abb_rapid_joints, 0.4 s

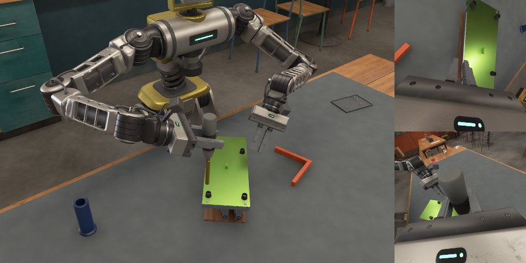R joints 63 74 -56 92 -36 59 -68, 496 -267 281, 35 87 -34, 93 -37 0, 33. L joints 57 26 -66 105 -115 68 26, 439 -43 109, 18 -58 -80, -73 -62 29, 12. Torso joints 359. Base. Camera 998 -710 785, -64 50 -59, 61 79 1
T_ROB_R: MoveAbsJ [62.8,74.0,-56.4,91.6,-36.1,59.2,-67.9], vmax, fine, tool0;
T_ROB_R: g_MoveTo 33.0;
T_ROB_L: MoveAbsJ [57.2,25.5,-65.7,105.4,-115.4,67.8,25.5], vmax, fine, tool0;
T_ROB_L: g_MoveTo 11.6;
Set_torso [358.9];
Set_base [0.0,0.0,0.0];

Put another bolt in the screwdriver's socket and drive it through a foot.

T_ROB_R: MoveAbsJ [62.8,74.0,-56.4,91.7,-36.1,59.2,-67.8], vmax, fine, tool0;
T_ROB_R: g_MoveTo 23.1;
T_ROB_L: MoveAbsJ [54.3,39.9,-60.7,109.4,-103.7,72.8,26.7], vmax, fine, tool0;
T_ROB_L: g_MoveTo 14.6;
Set_base [-0.1,0.0,0.0];
